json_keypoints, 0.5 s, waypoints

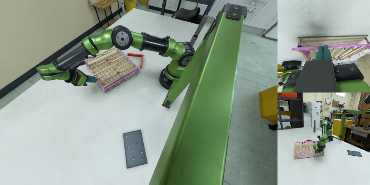R 418 282 65, -7 -55 -83, 99 -15 1, 6. Camera 12 444 528, 23 -41 -88, -87 -49 0
{"arm": {"points": [427.0, 348.0, 164.5, 405.3, 283.6, 64.8, 431.2, 279.8, 65.0]}}

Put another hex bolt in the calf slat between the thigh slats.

{"arm": {"points": [427.5, 348.5, 163.8, 398.9, 285.1, 64.0, 438.6, 279.3, 64.4]}}
